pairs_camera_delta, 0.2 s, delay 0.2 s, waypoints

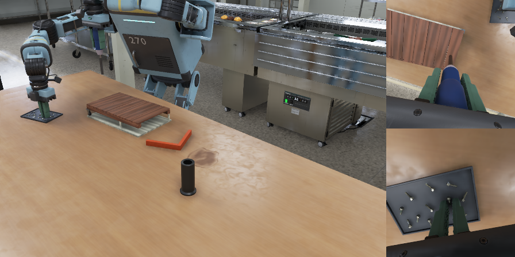R -624 -59 1490, 0 89 45, 90 19 -38, 9. L -378 -335 1409, 1 90 44, -80 -26 54, 34. Base. Camera 619, 0 -90 -44

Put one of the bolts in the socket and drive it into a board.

R: position x=+0 y=+0 z=+0 rotation rx=+0.2 ry=+0.2 rz=+0.4 grip=-9 | L: position x=+0 y=+0 z=+0 grip=-14 | base forward=+0 left=+0 turn_left=+0.0
